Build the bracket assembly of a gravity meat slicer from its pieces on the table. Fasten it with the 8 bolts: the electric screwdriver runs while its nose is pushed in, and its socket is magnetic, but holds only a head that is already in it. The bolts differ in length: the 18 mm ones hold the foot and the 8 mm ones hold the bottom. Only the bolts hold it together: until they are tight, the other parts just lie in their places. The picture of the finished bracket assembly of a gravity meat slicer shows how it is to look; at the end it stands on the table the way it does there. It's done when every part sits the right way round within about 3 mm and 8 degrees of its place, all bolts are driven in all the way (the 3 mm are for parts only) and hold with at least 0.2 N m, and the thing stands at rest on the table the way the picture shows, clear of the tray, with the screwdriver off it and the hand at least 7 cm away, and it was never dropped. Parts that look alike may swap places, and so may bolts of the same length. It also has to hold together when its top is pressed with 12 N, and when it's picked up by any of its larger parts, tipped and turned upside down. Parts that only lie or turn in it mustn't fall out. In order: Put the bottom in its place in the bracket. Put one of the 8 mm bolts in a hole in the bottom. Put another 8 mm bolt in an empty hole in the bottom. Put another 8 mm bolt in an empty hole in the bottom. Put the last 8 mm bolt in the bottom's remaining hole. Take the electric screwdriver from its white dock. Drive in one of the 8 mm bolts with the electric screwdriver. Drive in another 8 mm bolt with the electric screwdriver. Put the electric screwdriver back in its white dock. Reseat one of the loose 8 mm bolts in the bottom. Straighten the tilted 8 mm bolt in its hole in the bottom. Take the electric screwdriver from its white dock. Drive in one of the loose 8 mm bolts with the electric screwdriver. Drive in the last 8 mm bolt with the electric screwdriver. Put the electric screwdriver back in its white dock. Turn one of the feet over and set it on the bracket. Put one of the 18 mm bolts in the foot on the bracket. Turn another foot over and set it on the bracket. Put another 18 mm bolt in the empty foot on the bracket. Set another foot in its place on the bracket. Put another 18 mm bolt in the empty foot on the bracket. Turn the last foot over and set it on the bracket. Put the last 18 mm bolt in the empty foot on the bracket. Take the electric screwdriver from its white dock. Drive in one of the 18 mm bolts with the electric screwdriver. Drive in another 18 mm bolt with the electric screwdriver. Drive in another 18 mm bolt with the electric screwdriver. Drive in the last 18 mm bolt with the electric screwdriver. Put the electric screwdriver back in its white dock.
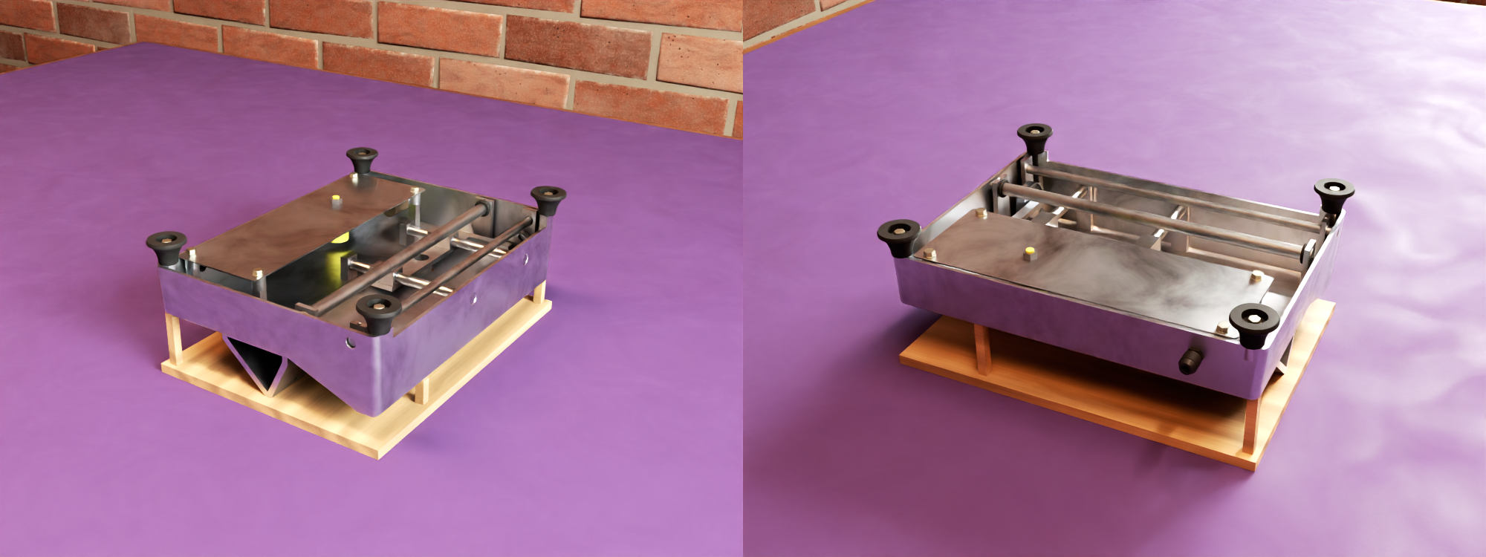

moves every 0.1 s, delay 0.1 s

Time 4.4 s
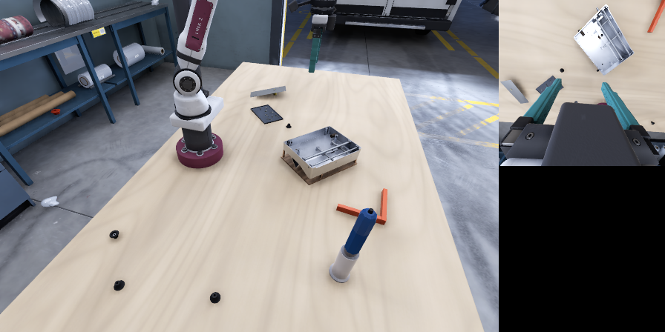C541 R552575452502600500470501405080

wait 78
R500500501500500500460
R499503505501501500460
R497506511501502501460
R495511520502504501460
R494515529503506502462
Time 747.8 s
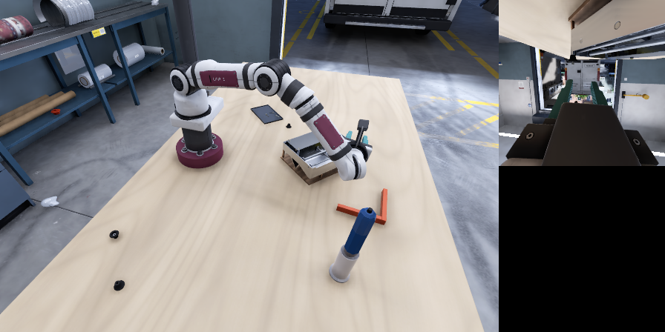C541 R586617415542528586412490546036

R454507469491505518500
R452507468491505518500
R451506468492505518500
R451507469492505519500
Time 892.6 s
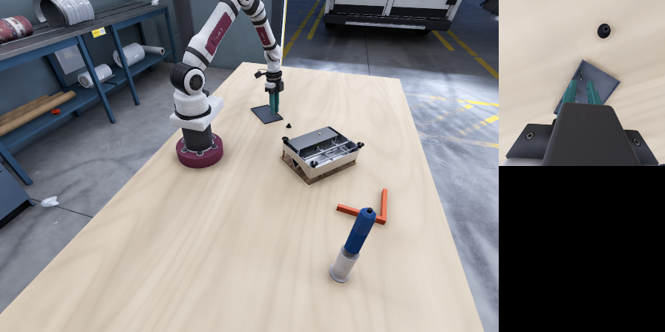C541 R530646504509599493434501425020

R500502501
hold
R501501500
R501501500
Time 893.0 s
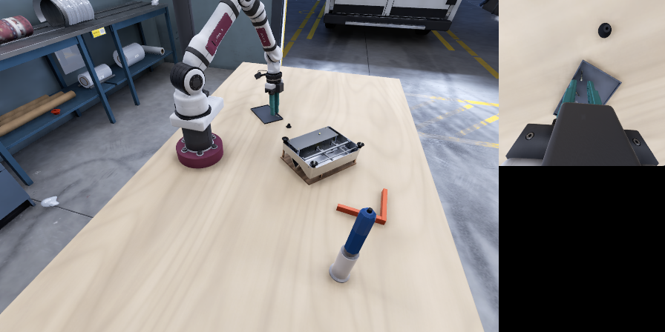C541 R530647505509599493434501425020

hold
hold
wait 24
R500500500500500501494
R500501500500500505500
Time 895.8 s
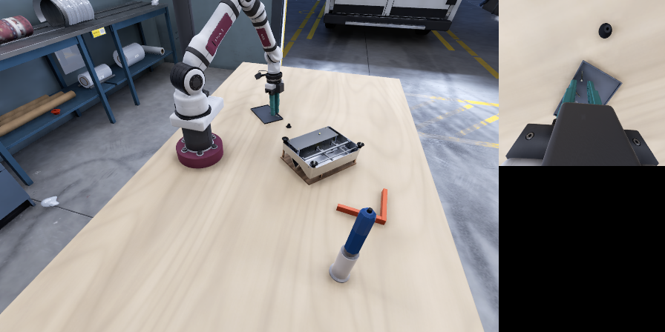C541 R531647505509599493434501425020

R500502500501500507500
R500503501501501506495
hold
R500502500500500501500
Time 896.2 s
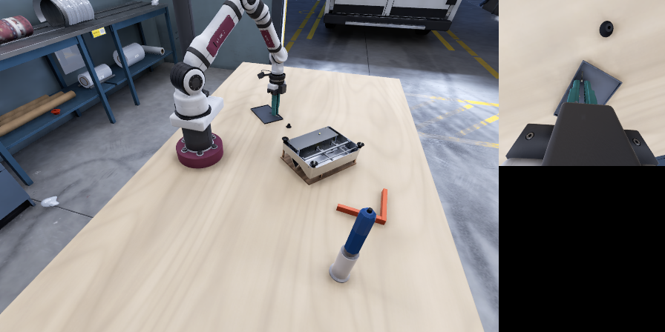C541 R531648505501600494434496425009

R500503500
hold
hold
hold
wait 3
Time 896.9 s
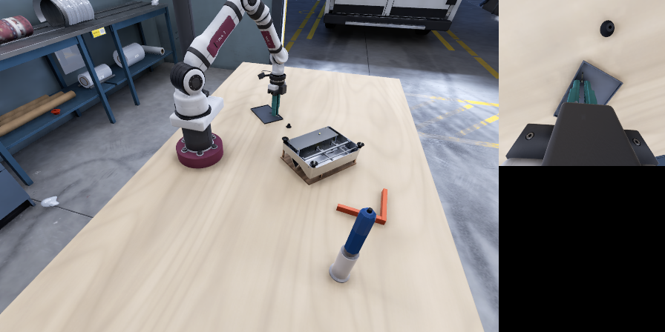C541 R531649505501600494434496425009

hold
hold
R499500500
R499501500
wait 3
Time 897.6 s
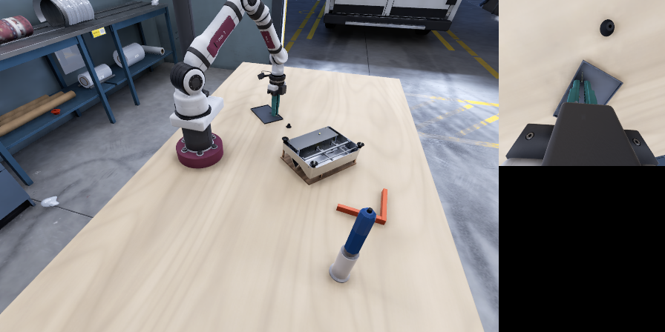C541 R530649505501600494434496425009

hold
R500501500
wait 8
R500501500
hold
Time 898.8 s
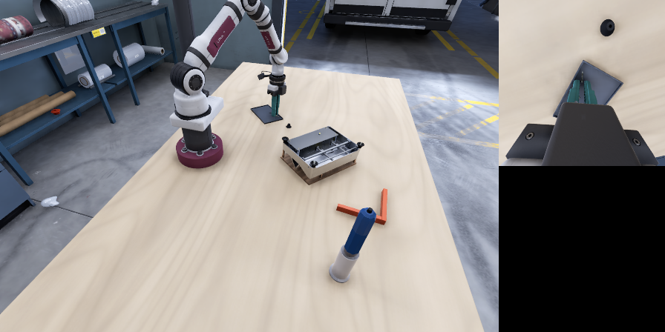C541 R530649505501600494434496425009

R500501500
R500501500
hold
R500501500
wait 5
R500501500500500500497
hold
hold
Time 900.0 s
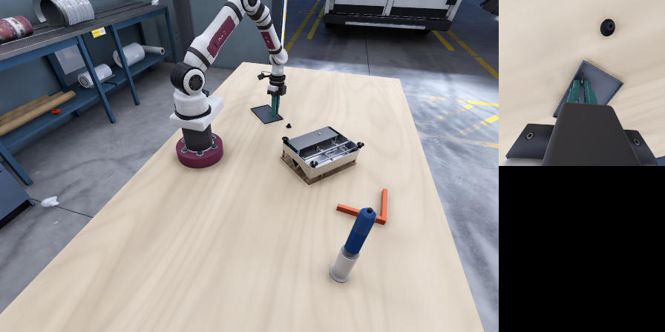C541 R531650505501600494434496425008

hold
hold
R500499500500500500497
R500496500
R500493500
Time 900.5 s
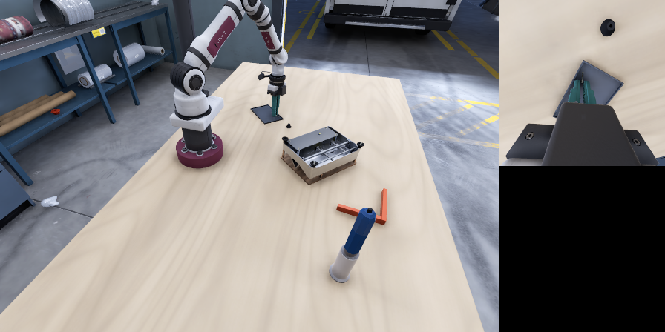C541 R531650505501600494434496425006

R500491500500500500504
R500491500
R500491500
R500494500
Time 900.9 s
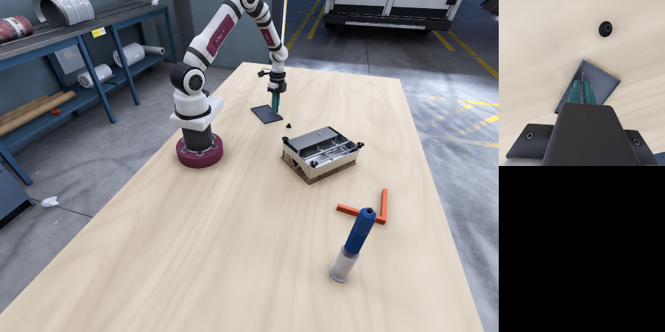C541 R531646505501600494434497425006

R500497500
hold
hold
hold
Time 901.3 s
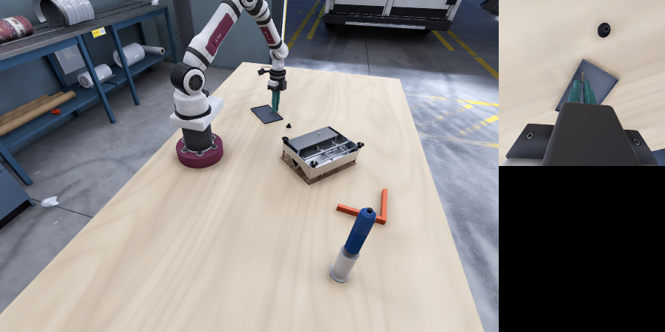C541 R531644505501600494434497425006

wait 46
R500493499
R501483497501501501500
R500480492505504502500
R498485486509507503500
R498489480513509503500
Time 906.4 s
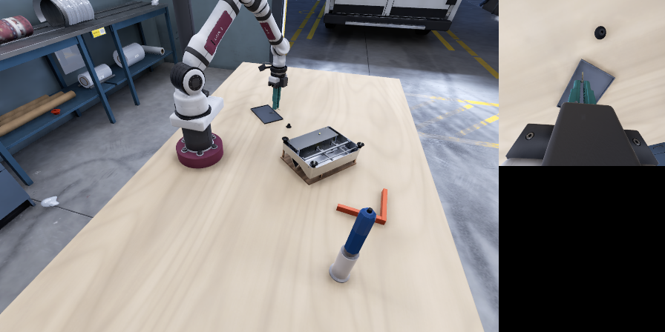C541 R531639503500600498432498427006

R499490476515511503500
R500491474515512503500
R500492473515512504500
R499492473515511504500
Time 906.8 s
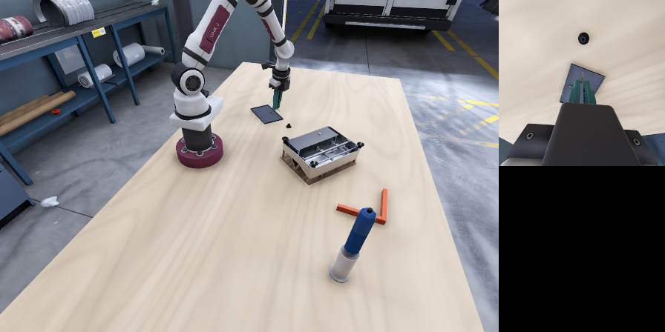C541 R530634492497598522420511440006

R499492474516511504500
R499492475516511504500
R500492474515511504500
R501491473515511503500
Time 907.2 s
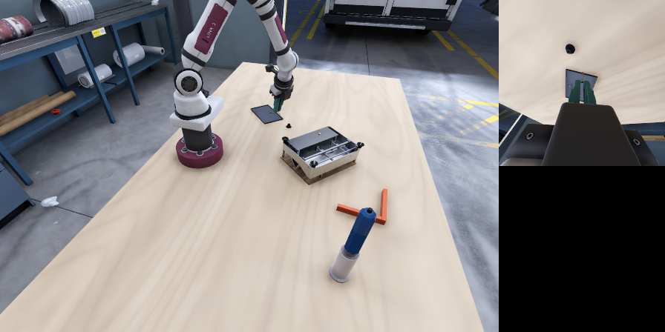C541 R530631482497591542412517456006

R502491473516511503500
R502491473516511504500
R502491474515511504500
R501490474515511504500
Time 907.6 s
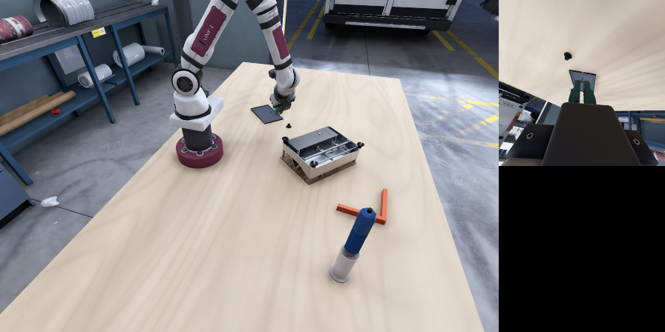C541 R531626469502577564405521478006

R502489474515511504500
R502489474516511504500
R502489474516511504500
R502489474516511504500
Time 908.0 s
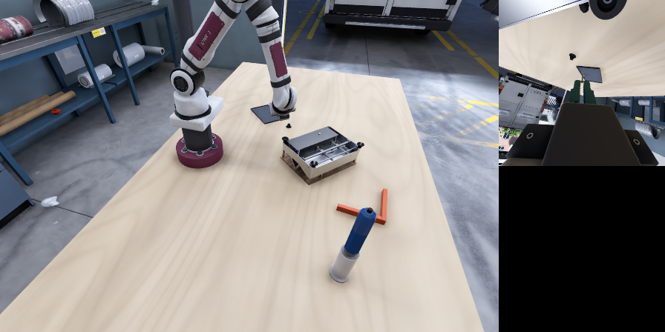C541 R531622460510563577402520497006

R501489473516511504500
R501490471516511504500
R501491471516510504500
R502491472516510504500
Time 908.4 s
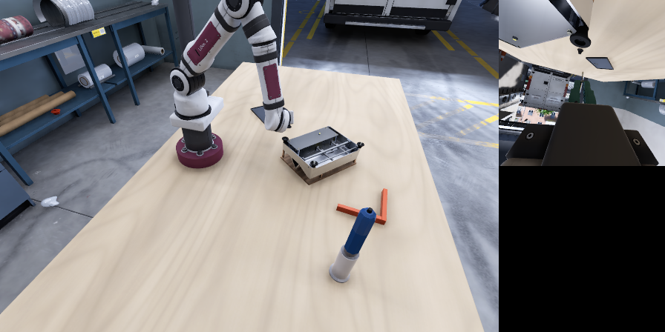C541 R532617448522544587402513517006

R502490472516511504500
R501491474515510503500
R500495477513508503500
R500502484510506503500
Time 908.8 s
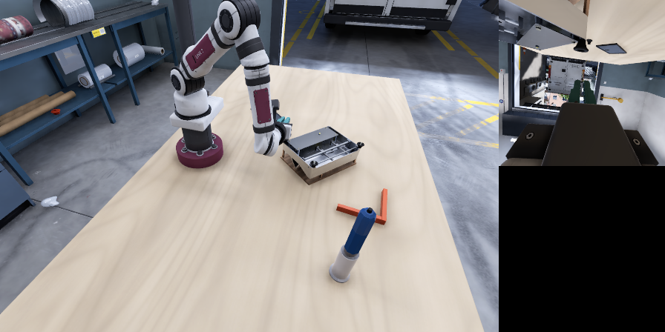C541 R533613436534525591406503534006

R500510491506504502500
R500514496503502501500
R500512499
R500509501
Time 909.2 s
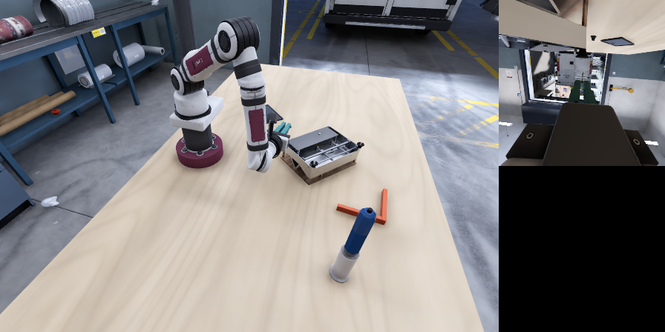C541 R533616431540516590409497541006

R500507500
R500505500500500500500
R500504500
hold
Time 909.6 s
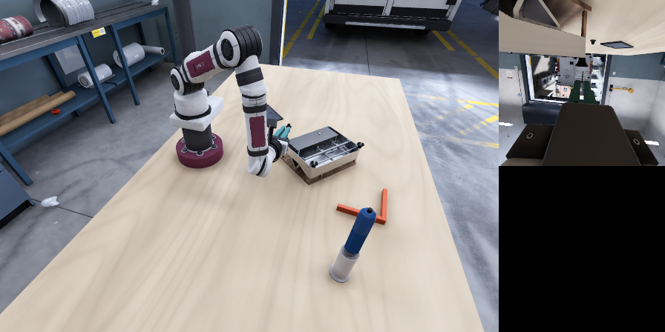C541 R533619431540516590409497541006

R500501500
R500501500
R500502500
hold
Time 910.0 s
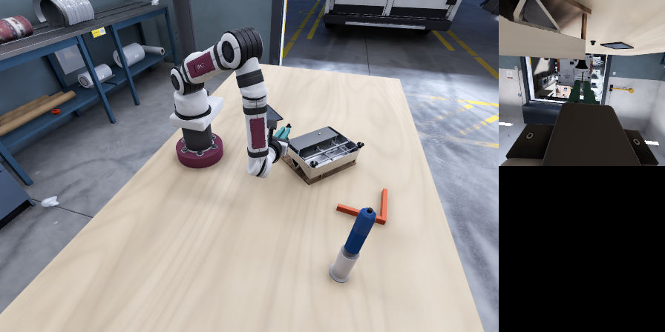C541 R533620431540516590409497541006

hold
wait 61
R500501499
R501503499
R502504498
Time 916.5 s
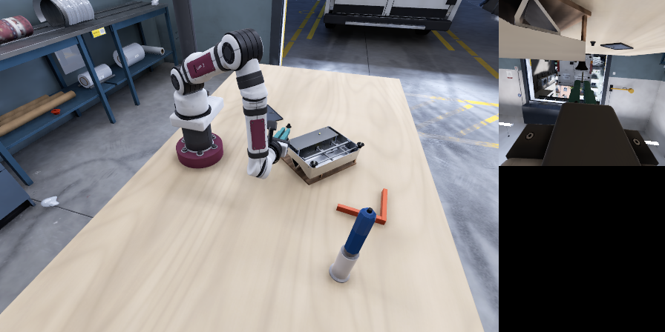C541 R533621431540516590409497541006

R502504498
R501503499
R501502499
hold
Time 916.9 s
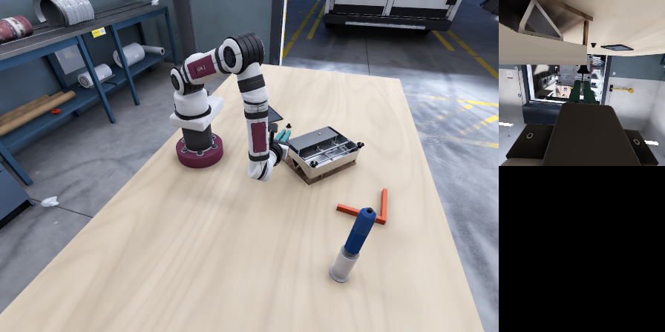C541 R534622430540516590409497541006

R500501500
hold
R500500500
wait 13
R500500500501500499500
R499501499502500498500
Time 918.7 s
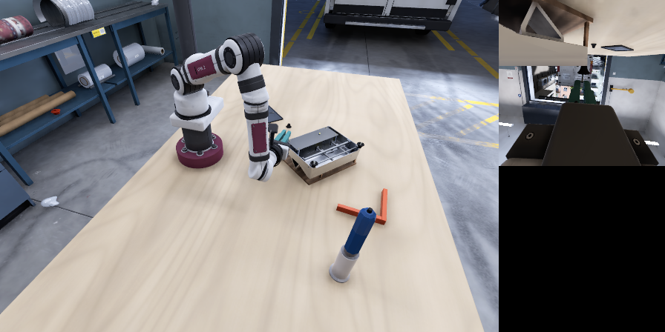C541 R534622430540516590409497541006

hold
R500502500
hold
hold
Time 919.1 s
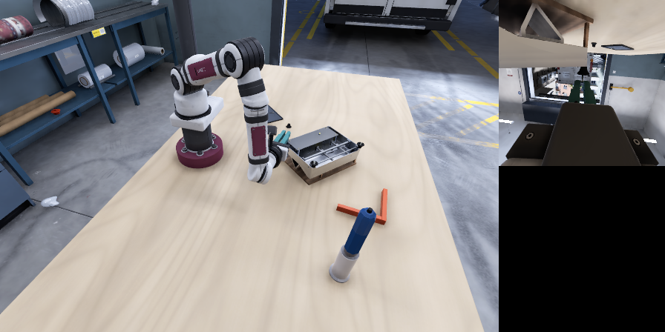C541 R534623430540514591409497541006

R500501500
hold
hold
hold
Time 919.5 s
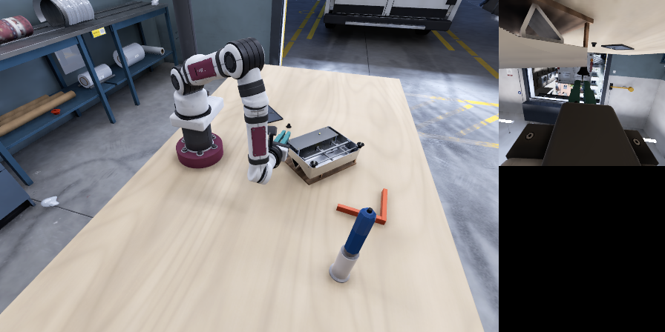C541 R534623430540514591409497541006

hold
R500500500
hold
hold
R500501500
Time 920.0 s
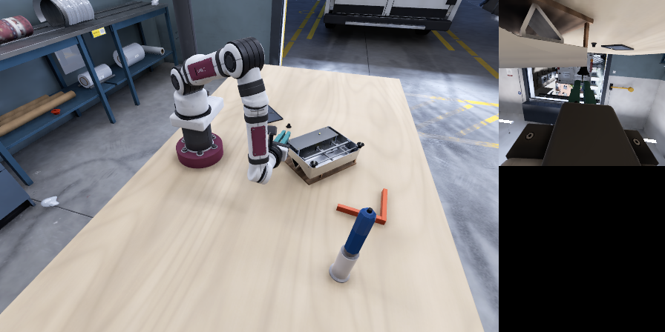C541 R534623430540514591409497541006

hold
hold
hold
hold
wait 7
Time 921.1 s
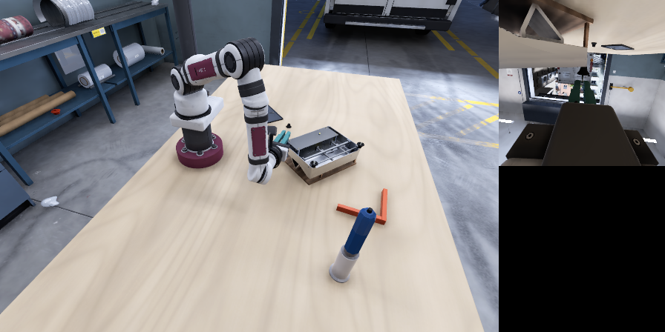C541 R534623430540514591409497541006

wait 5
R500499500
R500498500
hold
hold
hold
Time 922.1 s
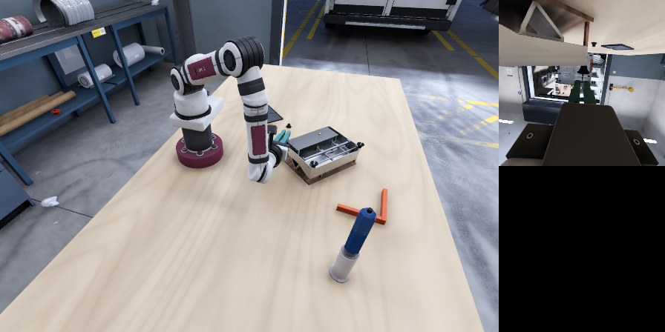C541 R534622430540514591409497541006

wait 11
R500501500500500501500
R500502500501500502500
hold
R500501500
hold
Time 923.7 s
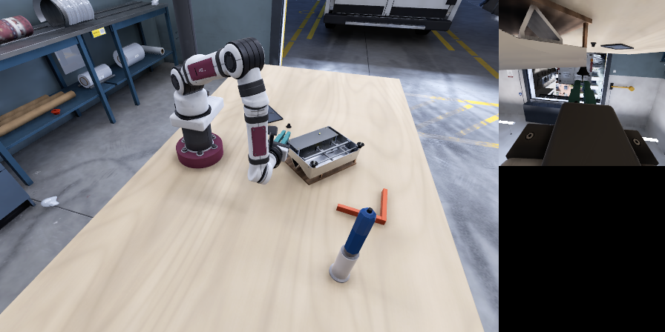C541 R534623430540514591409495540006

hold
hold
R500501500
hold
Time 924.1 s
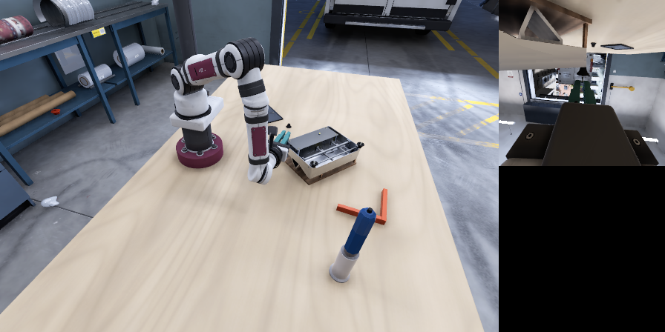C541 R534623430540514591409495541006

hold
hold
hold
R500501500
hold
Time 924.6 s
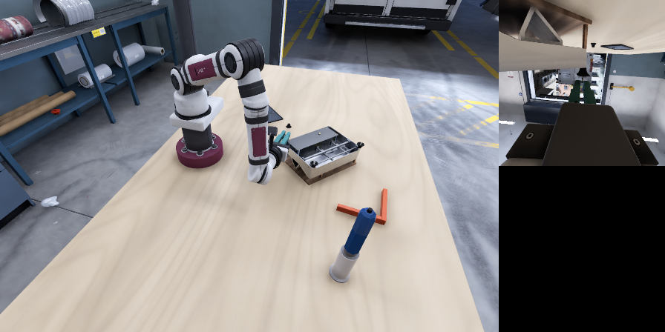C541 R534623430540514591409495540006

hold
hold
hold
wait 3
R500502500
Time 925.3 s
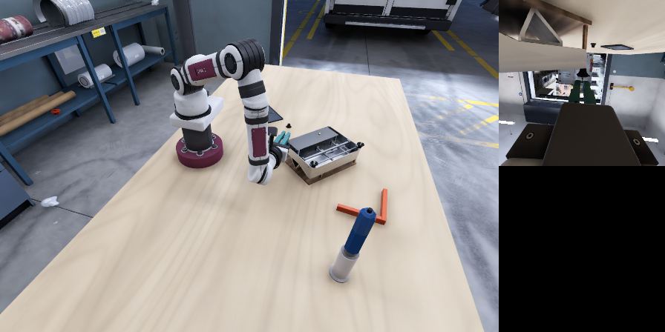C541 R534623430540514591409496541006

R500503500
R500503500
R500503500
hold
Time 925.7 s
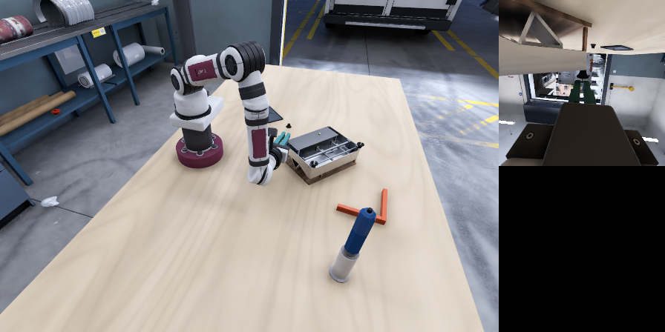C541 R534625430540514591409496540006

R500502500
hold
hold
hold
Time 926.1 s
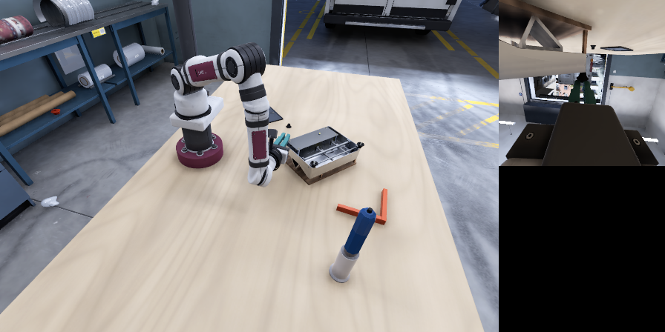C541 R534625430540514591409495540006

hold
R500501500
hold
hold
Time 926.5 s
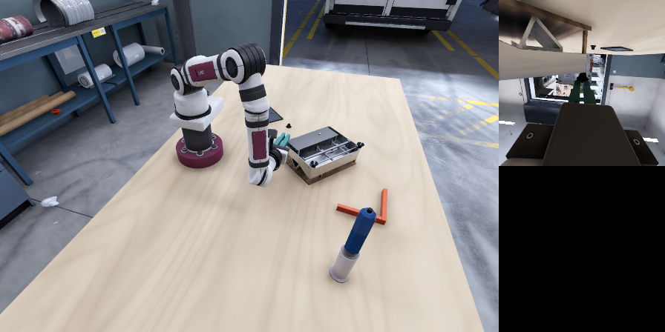C541 R534625430540514591409495541006

hold
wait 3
R501500500
R502500501
hold
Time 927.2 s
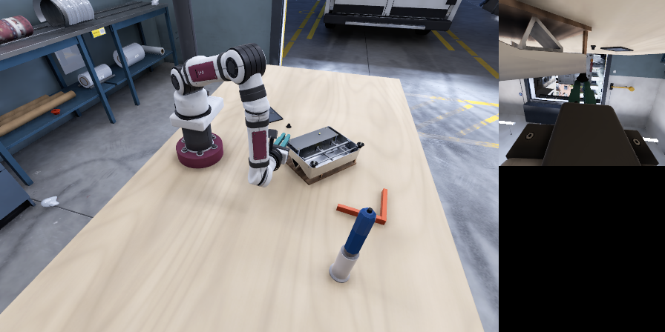C541 R534625430539514591409495540006

R501501501
hold
R498501500
hold
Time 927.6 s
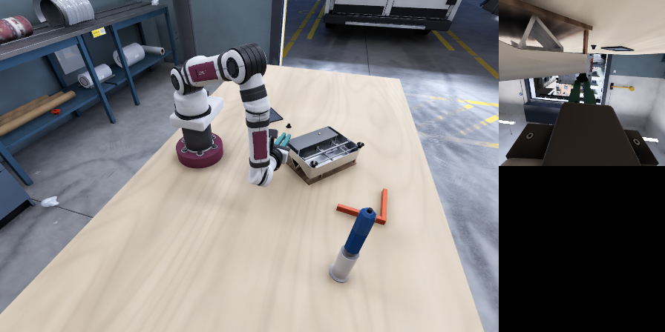C541 R534625430540514591409495541006

hold
R499501499
hold
R500500499
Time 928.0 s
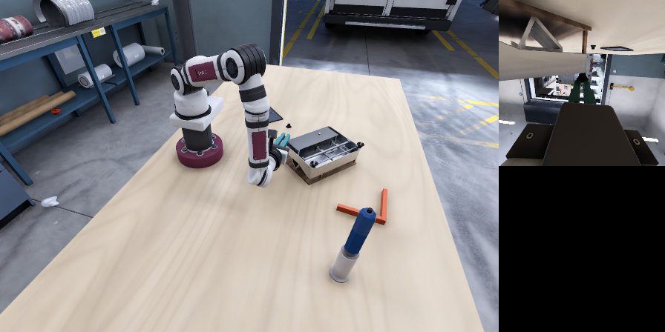C541 R534625430540514591409496541006

R501500499
hold
R501501500
hold
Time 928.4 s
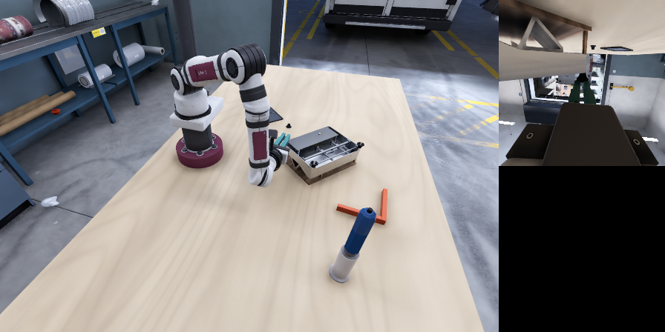C541 R534625430539514591409495540006

R502501500
R501501500
hold
hold
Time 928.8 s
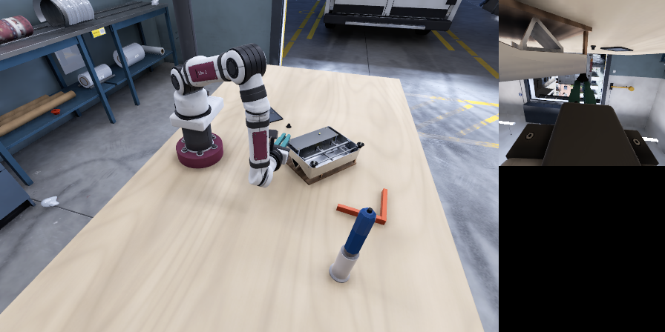C541 R534626430539514591409495540006

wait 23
R500500501
hold
hold
R500499500
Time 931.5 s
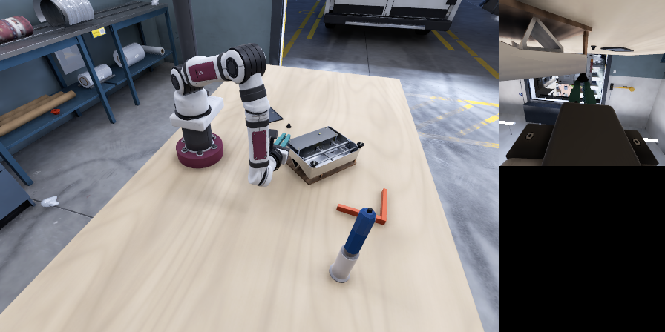C541 R534626430540514591409496541006

hold
R500500500500500500514
R500500500500500500504
hold
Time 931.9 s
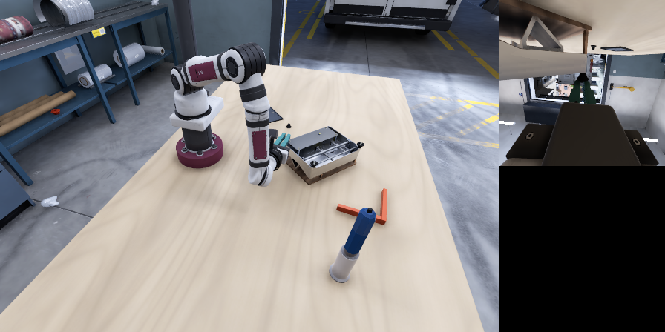C541 R534625430540514591409496540009

R500500500500500500494
hold
hold
R500500500500500500496
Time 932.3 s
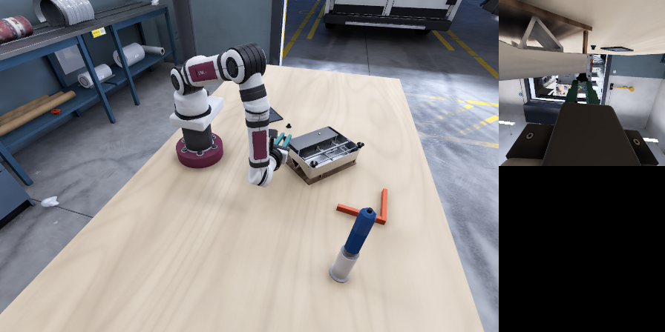C541 R534625430540514591409496540014

hold
hold
hold
hold
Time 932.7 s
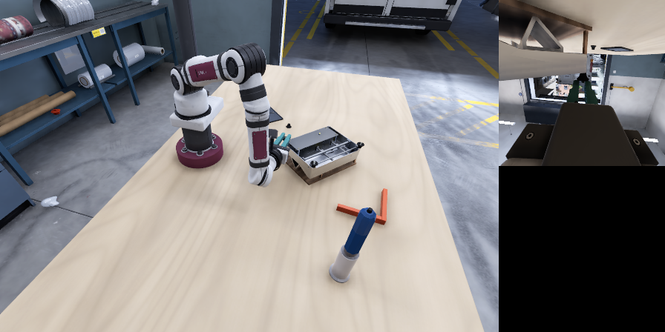C541 R534625430540514591409496540010

hold
hold
hold
hold
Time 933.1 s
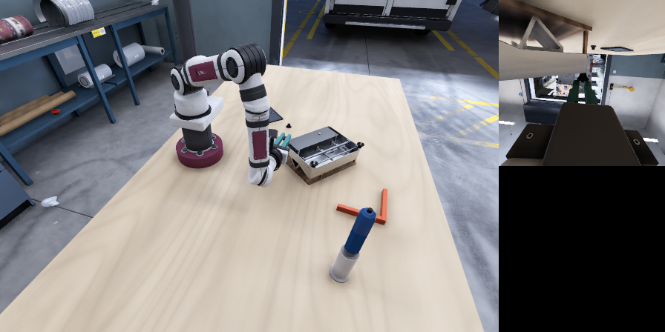C541 R534625430540514591409496540010

hold
hold
hold
hold
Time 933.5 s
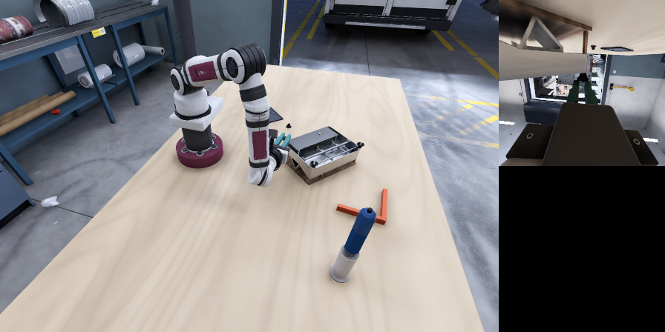C541 R534625430540514591409496540010

hold
hold
hold
hold
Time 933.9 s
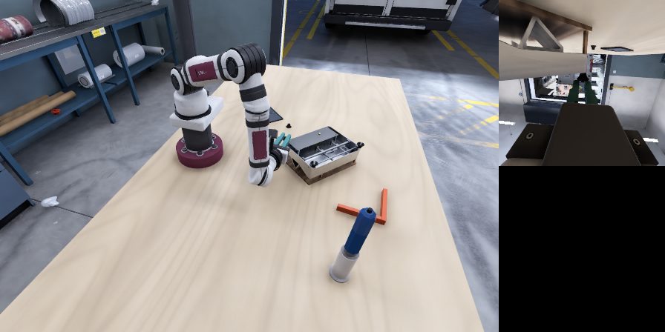C541 R534625430540514591409496540010

hold
hold
hold
hold
